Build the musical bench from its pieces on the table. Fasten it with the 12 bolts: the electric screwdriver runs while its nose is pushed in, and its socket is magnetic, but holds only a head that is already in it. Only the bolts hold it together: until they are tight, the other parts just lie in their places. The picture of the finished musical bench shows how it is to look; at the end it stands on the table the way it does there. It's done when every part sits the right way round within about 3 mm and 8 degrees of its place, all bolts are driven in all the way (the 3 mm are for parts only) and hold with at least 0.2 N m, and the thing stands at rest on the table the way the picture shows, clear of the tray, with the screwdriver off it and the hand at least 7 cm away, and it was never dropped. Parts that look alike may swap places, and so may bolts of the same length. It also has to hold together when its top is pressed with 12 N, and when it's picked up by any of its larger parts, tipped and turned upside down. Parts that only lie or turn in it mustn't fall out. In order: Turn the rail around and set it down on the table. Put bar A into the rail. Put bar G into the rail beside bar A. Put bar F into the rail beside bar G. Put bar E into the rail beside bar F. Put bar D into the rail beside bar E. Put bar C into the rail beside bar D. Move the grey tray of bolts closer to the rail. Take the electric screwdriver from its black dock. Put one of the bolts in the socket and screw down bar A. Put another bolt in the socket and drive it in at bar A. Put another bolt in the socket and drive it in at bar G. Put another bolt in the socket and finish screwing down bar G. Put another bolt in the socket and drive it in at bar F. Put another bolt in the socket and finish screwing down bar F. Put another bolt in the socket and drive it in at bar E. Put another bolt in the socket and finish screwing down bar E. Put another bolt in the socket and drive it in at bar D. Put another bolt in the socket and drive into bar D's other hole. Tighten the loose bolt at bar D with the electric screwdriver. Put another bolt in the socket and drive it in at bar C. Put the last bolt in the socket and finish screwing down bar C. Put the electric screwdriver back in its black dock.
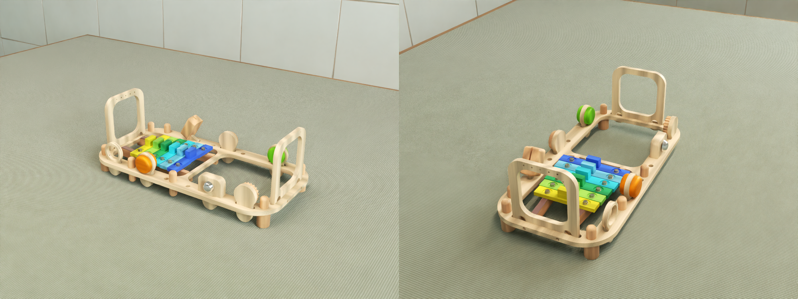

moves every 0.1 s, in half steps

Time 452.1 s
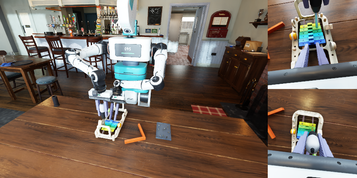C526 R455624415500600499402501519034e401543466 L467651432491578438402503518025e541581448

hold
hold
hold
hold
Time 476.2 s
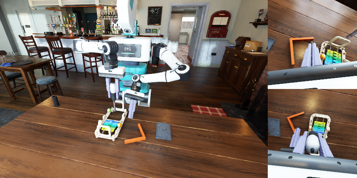C526 R475587410501600499402501519034e420525461 L497630414485572432405471490002e577560440

R500500502 L438482520478564451500
R503506507 L434482519479554456500e423462474
R504512513 L434482517483542467500
R503516517 L443484514491522482500
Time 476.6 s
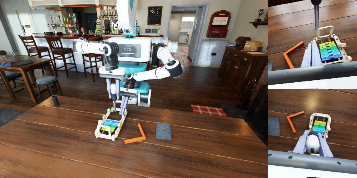C526 R476589411501600498402501519034e419526461 L483626417479567429404501529002e561553435

R503516517500500498500 L457488513
R505514517 L478494508500502500500
R505512515
R502506511
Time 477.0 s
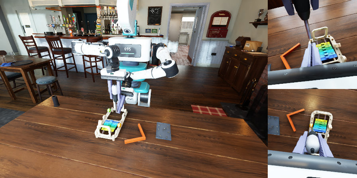C526 R477592415501600499402502519034e416528461 L479624418479567429405502530002e555553435

hold
R500498500
hold
hold
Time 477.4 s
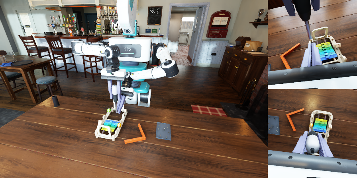C526 R477592415501600499402502519034e416528461 L479625418479567429405502530002e555553435

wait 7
R500498502500502500500
R501498506500514500500
R502498513500528500500e495490503
R502498514500532500500
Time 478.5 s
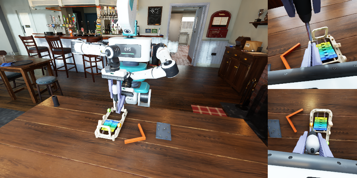C526 R477592417501600499405501533034e415527462 L479625418479567429405502530002e555553435

R502498513500530500500 L500500500
R501500508500518500500
R499502504 L500500500
R500502500
